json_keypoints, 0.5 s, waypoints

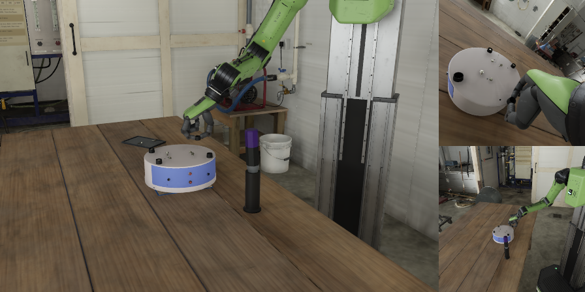R 400 -405 110, 0 0 -100, 67 -74 0, 5, tips 18 32 106, 19 60 108, 7 44 66, -10 42 59. Base. Camera 1529 245 508, -85 -43 -31, -45 89 -1
{"arm": {"points": [400.3, -404.3, 229.6, 391.6, -395.3, 109.6, 408.2, -413.7, 109.5], "thumb": [17.6, 32.3, 106.4], "index": [18.6, 59.7, 108.0], "middle": [6.5, 44.4, 66.5], "ring": [-10.1, 41.5, 58.5]}, "base": [0.0, 0.0, 0.000]}

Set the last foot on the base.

{"arm": {"points": [403.3, -402.1, 227.9, 395.7, -393.8, 107.9, 410.5, -410.2, 107.9], "thumb": [17.5, 34.2, 105.4], "index": [18.4, 56.9, 106.0], "middle": [6.5, 44.0, 66.5], "ring": [-10.0, 41.5, 58.4]}, "base": [0.0, 0.0, -0.001]}
